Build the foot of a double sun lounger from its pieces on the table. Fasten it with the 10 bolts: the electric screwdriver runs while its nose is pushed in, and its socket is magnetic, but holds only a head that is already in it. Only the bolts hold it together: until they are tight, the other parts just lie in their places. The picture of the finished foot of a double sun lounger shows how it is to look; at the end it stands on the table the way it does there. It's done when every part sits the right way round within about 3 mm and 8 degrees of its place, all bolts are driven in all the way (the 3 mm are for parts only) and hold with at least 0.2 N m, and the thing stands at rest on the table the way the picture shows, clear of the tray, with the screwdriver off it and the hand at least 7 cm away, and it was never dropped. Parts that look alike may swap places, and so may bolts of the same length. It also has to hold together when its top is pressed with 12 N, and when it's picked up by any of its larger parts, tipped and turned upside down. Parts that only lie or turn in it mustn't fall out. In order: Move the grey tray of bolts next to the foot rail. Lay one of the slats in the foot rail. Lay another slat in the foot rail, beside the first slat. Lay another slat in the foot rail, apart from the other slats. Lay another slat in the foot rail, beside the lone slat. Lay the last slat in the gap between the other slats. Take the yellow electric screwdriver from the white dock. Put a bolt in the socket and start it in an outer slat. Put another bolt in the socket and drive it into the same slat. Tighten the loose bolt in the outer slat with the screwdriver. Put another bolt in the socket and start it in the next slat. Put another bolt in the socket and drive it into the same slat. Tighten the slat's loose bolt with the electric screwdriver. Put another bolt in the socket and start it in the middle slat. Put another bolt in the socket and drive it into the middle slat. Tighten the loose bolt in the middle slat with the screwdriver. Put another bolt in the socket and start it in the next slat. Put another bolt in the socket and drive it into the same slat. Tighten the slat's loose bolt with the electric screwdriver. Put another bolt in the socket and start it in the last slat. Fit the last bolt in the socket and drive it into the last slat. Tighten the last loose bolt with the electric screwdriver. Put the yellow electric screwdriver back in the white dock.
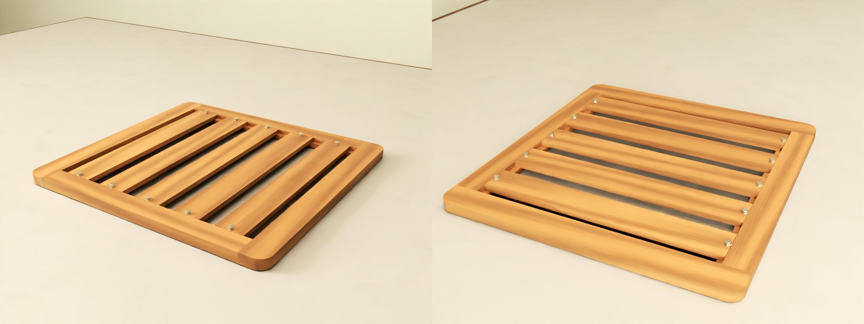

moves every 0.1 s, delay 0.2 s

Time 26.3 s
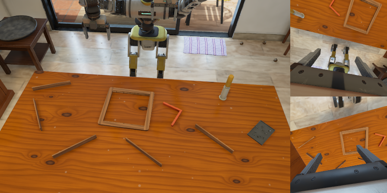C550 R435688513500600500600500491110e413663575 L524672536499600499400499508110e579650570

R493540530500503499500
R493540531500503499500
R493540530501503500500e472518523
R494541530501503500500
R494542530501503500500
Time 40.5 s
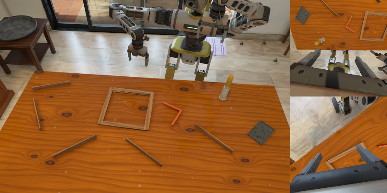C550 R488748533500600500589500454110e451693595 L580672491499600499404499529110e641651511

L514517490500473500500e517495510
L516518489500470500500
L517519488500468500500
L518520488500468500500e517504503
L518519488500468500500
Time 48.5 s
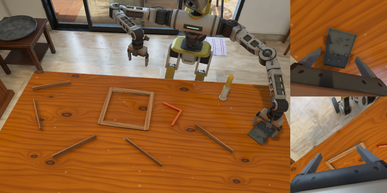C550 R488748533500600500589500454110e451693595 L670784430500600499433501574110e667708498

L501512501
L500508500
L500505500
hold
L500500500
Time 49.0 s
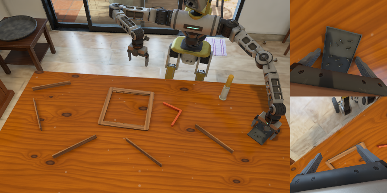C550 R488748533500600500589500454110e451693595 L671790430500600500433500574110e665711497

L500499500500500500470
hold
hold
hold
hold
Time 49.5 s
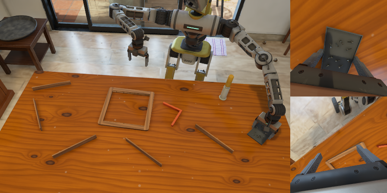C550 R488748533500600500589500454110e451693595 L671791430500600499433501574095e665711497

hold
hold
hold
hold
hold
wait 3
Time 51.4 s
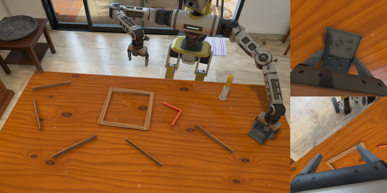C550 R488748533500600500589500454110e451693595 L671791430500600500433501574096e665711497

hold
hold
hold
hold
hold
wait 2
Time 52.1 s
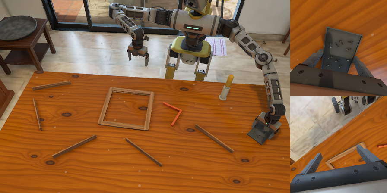C550 R488748533500600500589500454110e451693595 L671791430500600500433500574096e665711497

hold
hold
hold
hold
hold
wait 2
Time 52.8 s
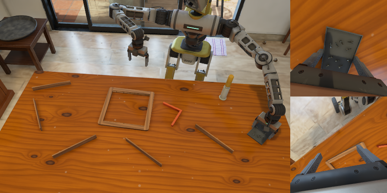C550 R488748533500600500589500454110e451693595 L671791430500600500433501574096e665711497

hold
hold
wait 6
L500498500
L500497500
L500490500
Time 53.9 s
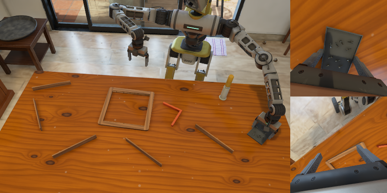C550 R488748533500600500589500454110e451693595 L671791430500600500433500574096e665711497

L499482500
L498470500500501500500
L498466500500504500500
L496470503499510500500
L492478506499518500500
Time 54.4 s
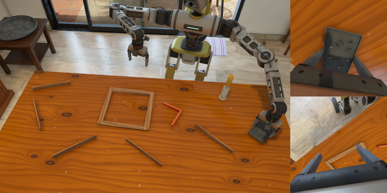C550 R488748533500600500589500454110e451694595 L670785430500600500434500575096e667707498

L489484509500525500500
L487488510500529500500
L485491511500532500500
L485491512500533500500
L485491512500532500500
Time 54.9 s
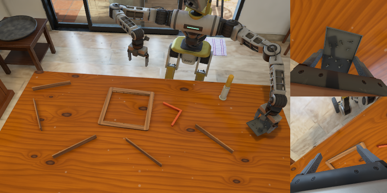C550 R488748533500600500589500454110e451693595 L666775433501600500464501593096e674700502

L485490511500531501500
L486491511500531500500
L485491512500532500500
L485491512500532500500
L486490512500532500500
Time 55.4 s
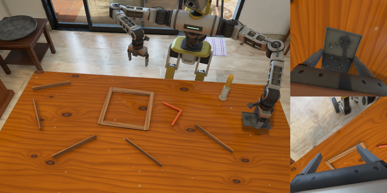C550 R488748533500600500589500454110e451693595 L658772439500600499524501597096e679698506

L486490511500532500500e503494504
Re500500500 L486491511500532500500
L486491512500532500500
L487491512500532500500
L487492512501533500500
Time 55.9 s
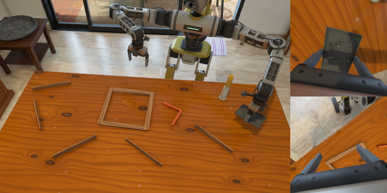C550 R488748533500600500589500454110e451693595 L650769446501600499579500562096e681695509

L485490511500533500500
L485490512500532500500
L485491512500532501500
L485491511500532501500
L486492511500532500500
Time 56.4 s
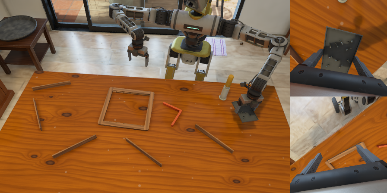C550 R488748533500600500589500454110e451693595 L642765452500600499600500506096e683695510

L486492512500532500500
L485491512500533500500
L485491512500533500500
L485491511500532500500
L485492511500532500500e497495498
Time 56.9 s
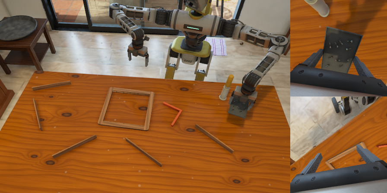C550 R488748533500600500589500454110e451693595 L635763457500600499588500453096e683695510

L485492512500532500500
L485491512500532500500
L485490511500532500500
L485491511500532500500
L485491512500533500500
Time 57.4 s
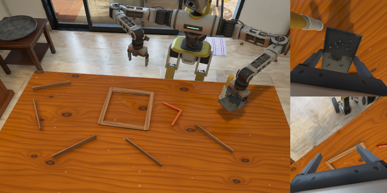C550 R488748533500600500589500454110e451693595 L627760463500600499546499411096e682693510

L486492512500533500500e496495498
L486492512500532500500
L486492512500531500500
L486491511500531501500
L486491511500532500500
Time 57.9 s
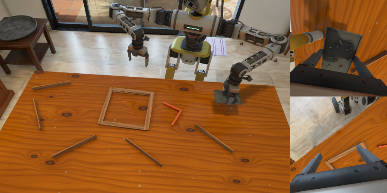C550 R488748533500600500589500454110e451694595 L619756470500600499481499402096e680692508

L486491511500532500500e494494496
L486492512500532500500
L486492512500532500500
L486491512500532500500
L485490512500532500500
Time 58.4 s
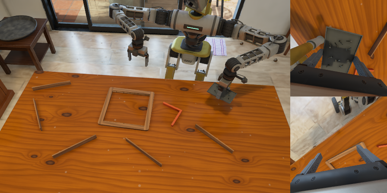C550 R488748533500600500589500454110e451694595 L611753476499600499429499430096e677690506

L485491512500533500500e492494495
L486492512500533500500
L487492511500531500500
L488492511500528500500
L491493508500521500500
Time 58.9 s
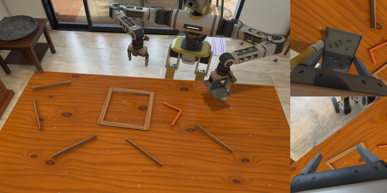C550 R488748533500600500589500454110e451693595 L604750481499600499403499478096e673688503

L494495505500514500500
L497496503500507500500
hold
hold
L500497500500500500500
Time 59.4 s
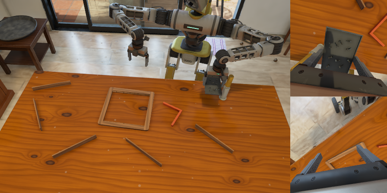C550 R488748533500600500589500454110e451693595 L600749485499600500401499513096e671688502

hold
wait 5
R499500501 L498497500 B498500496
R498500504500501500500 L495497500500501500500 B495500488
R495500509500502500500 L491497500500503500500e492495497 B492500479
R493500512500503500500 L487496499500504500500 B489500471
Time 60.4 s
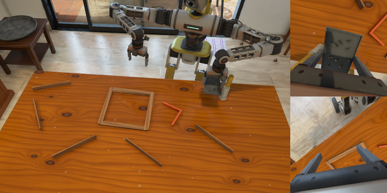C550 R487748534500600500588500453110e451693596 L599749485499600500401499513096e670688501

R493500513500504500500 L486496499499504500500 B486501463
R494499514500504500500 L486497500499503500500 B483501455
R494499514500504500500 L486497501500503500500 B480501447
R494500514499504500500 L485497501500504500500 B477501441
R496500514500503500500 L486497502500504501500 B475501435
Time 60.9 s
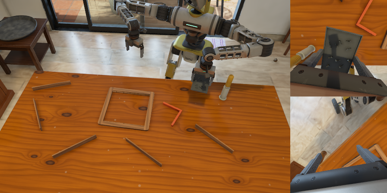C550 R480748564500600500576500435110e458698633 L578749492500600500406500535096e650687494

R498499512500503500500 L489497503500503501500 B473502430
R498500510500503500500 L491497503500502500500 B471502425
R499500510 L492497503499502500500 B470502422
R500500509500502500500 L493496503499502500500 B469502419
R500500507 L494497503500502500500 B468503417
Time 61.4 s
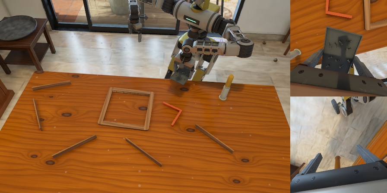C550 R482748612500600500552500414110e483701684 L552749512499600500422499563096e622686493

R501500505 L497497502 B468503416
R501499503501501500500 L498497502 B468503416
B469502417
R500500500500500500500 L500497500 B469502419
R500500499 L502497499 B470502422
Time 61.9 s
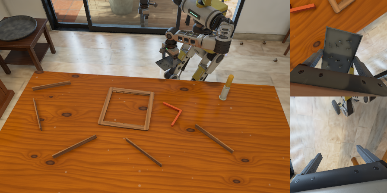C550 R501748658500600500521500402110e525703726 L535749541500600500447500585096e596686502

R499500497500499500500 L504497497 B471502425
R498500494 L504497495500499500500 B473502429
R497500493500498500500 L504497494500498500500 B475502435
R496500492500498500500 L505497493500497500500 B478501441
R495499491500497500500 L506497491500497500500 B480501447
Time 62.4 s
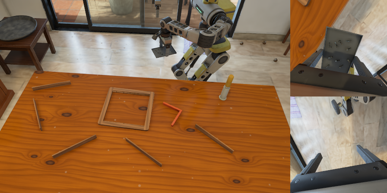C550 R528748689500600500496500400110e568701749 L531749568500600500470500595096e579686513

R494500491500497500500 L506497491500497500500 B483501454
R493500490500497500500 L507497489500497500500 B485500462
R492500489501497500500 L507498488500497500500e511498491 B489500471
R491500489500496500500 L507498488500497500500 B492500479
R491500488500496500500 L506497487500496500500 B495500487
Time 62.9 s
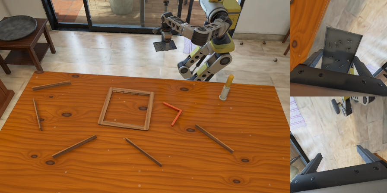C550 R543748700500600500485500401110e588699755 L533749578500600500480500598096e574687518

R491500488500496500500 L507497487500496500500 B499500495
R491499489500497501500 L507497488500496500500 B507500500
R493500491500497500500 L505498490500497500500 B516500501
R495501495 L502498494 B527500500
R498501498 B536500500
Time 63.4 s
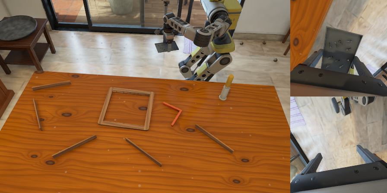C550 R540748696500600500489500401110e586695754 L535749575499600501476499597096e577687516

B545500500
B553500500
B559500500
B564500500
B567500500
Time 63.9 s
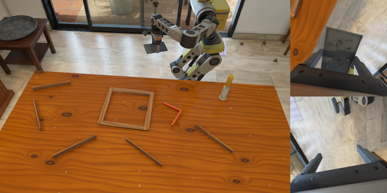C550 R517748694500600500490500401110e564694751 L513749572499600500475499597096e558688513

B569500501
B569500501
B568500500
B565500500
B561500500
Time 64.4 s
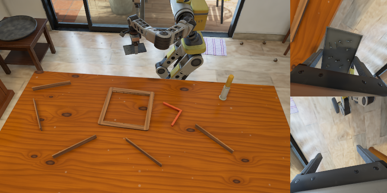C550 R480748691500600500490500400110e528694748 L477749569500600500475499597096e523688510

B555500500
B548500500
B540500501
B531500501
B521500500
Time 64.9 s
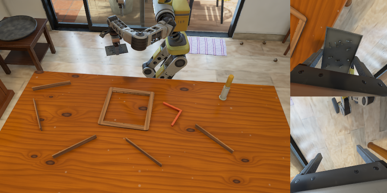C550 R451748689501600500490500400110e497694746 L447749567500600500475500597096e491688508

B511500500
R501499500 L502496500 B506500503
R498499497500499501500 L504496497500499501500 B509500513
R494500491500497501500 L506497491500497500500 B519501526
R489500485500495500500e484490491 L508498485500495500500 B531501540
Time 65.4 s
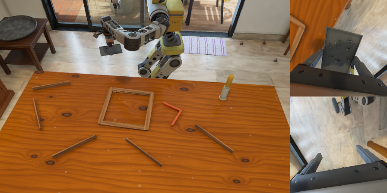C550 R442748687500600500491500400110e486694745 L440749566499600500474499597096e482688507

R487500483500494499500 L510498483500494500500 B541502551
R489500483500494500500 L512498485500494500500 B548502561
R492501484500495500500 L512498488500495500500 B554503568
R493500486500496500500 L511497490500496500500 B557504574
R495500489500497500500 L508497493500497499500 B559504577
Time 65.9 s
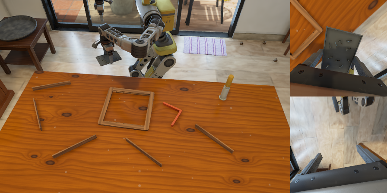C550 R409748659500600500518500402110e444690728 L439749541499600500450499586096e492689494

R498499493 L507497496 B559504577
L504497499500499500500 B557504574
R501500501 L500497500500500501500 B554504569
R502500504 L496497502500501501500 B548503562
R502500509500502500500 L492497504500503500500 B541502554
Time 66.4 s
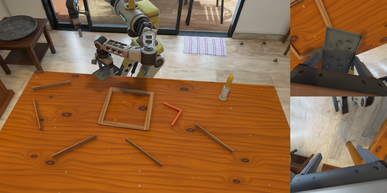C550 R372748612500600500547500412110e385689688 L438749510499600500425500566096e504691481

R501499514500504500500 L489497505500504500500 B532502543
R501499517500505501500 L487496505500504500500 B523501530
R501499519499505501500 L484496506500505500500e480492500 B513500517
R500500522499505500500 L481496508499505500500
R500500522500505500500 L482496509499505500500
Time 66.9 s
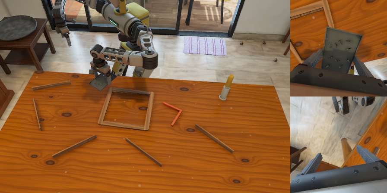C550 R358748589500600500556500417110e357691662 L434749494499600501419499559096e503689473

R501500516500504500500 L486497507500504501500
R501500508 L492497503
R500500504500501500500 L497497500500501500500
hold
hold
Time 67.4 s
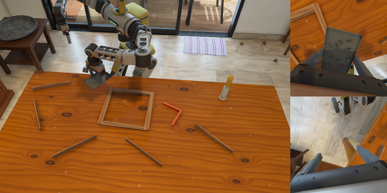C550 R358748596500600500551500414110e360694669 L427749496499600500423499563096e497688473

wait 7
L499498501
L496502501500501500500
L491507502
L483515503500502500500
L477522503500504500500
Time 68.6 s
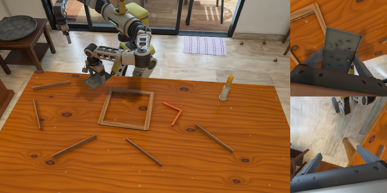C550 R358748596500600500551500414110e360694669 L427749496499600500423499564096e496688473

L473528504500505500500
L470531505500505501500
L470531506500505501500
L471531505500504500500
L475530504499504500500e470514508
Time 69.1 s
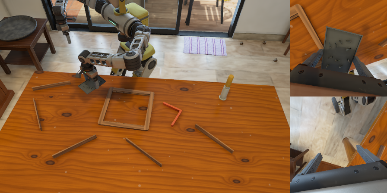C550 R358748596500600500551500414110e360694669 L413765498499600500428499570096e478695474

L480529504499503501500
L487527503500502501500
L493526502
L497523500
L499518501
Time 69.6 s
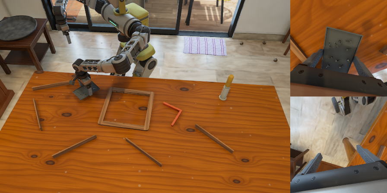C550 R358748597500600500551500414110e360694669 L402782500499600500432500574096e467704477

L500511500
L501506500
L500502500
L500501501
hold
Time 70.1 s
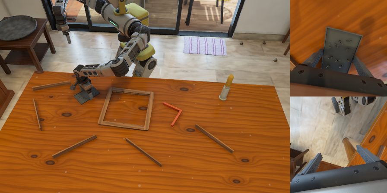C550 R358748596500600500551500414110e360694669 L402791500500600500432500574096e465708478

hold
hold
hold
hold
hold
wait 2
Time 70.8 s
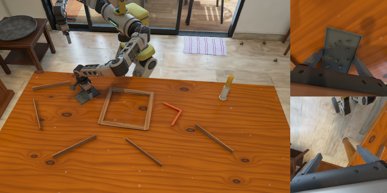C550 R358748597500600500551500414110e360694669 L402791500500600499432500574096e465708478

hold
hold
hold
hold
hold
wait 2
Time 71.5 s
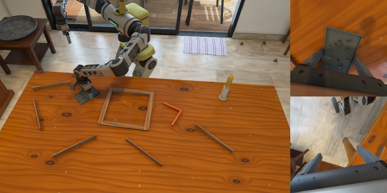C550 R358748597500600500551500414110e360694669 L402791500500600499432500574096e465708478

hold
hold
hold
hold
hold
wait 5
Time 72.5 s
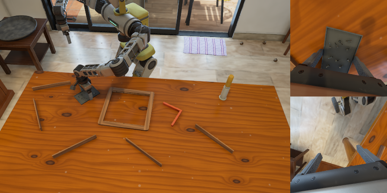C550 R358748597500600500551500414110e360694669 L402791500500600499432500574096e465708478

hold
hold
hold
hold
hold
hold
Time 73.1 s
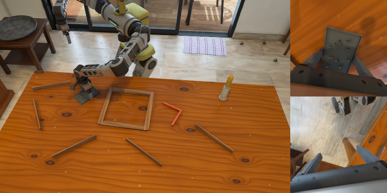C550 R358748597500600500551500414110e360694669 L402791500499600499432500574096e465708478

hold
hold
hold
hold
hold
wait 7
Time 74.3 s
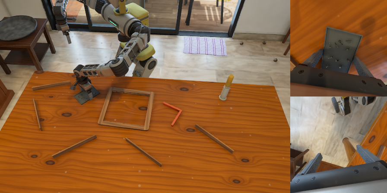C550 R358748597500600500551500414110e360694669 L402791500499600499432500574096e465708478

hold
hold
hold
hold
hold
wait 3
